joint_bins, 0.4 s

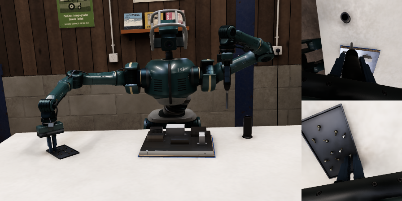R joints 105 66 -124 65 -76 75 -44, 479 -544 775, 0 0 -100, 64 -76 0, 8. L joints 134 57 -100 107 -58 109 -47, 366 267 1055, 0 0 -100, 99 -17 0, 33. Torso joints 254. Base. Camera 1792 35 1279, -97 -8 -21, -8 100 -5

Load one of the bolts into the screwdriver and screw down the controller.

128 128 128 128 128 128 128 1 128 128 128 128 128 128 128 35 128 128 128 128
